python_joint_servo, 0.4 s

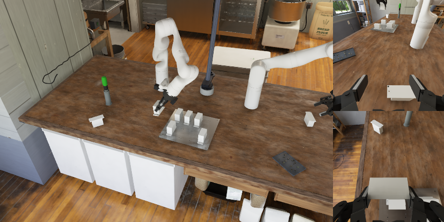R joints 30 43 -12 71 33 90 -141, 520 -157 208, 1 -55 -84, -100 4 -4, 65. L joints -93 65 -14 59 -12 113 154, 170 714 146, 26 -83 -49, -95 -30 0, 85. Camera 1689 368 1190, -72 -30 -62, -36 93 -3
right.servo_j([0.531, 0.757, -0.212, 1.245, 0.577, 1.568, -2.463])
right.gripper.move(0.065)
left.servo_j([-1.624, 1.135, -0.240, 1.026, -0.203, 1.966, 2.694])
left.gripper.move(0.085)

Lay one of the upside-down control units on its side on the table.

right.servo_j([0.712, 0.975, -0.183, 0.990, 0.570, 1.736, -2.524])
right.gripper.move(0.056)
left.servo_j([-1.679, 1.297, -0.211, 0.848, -0.119, 2.003, 2.784])
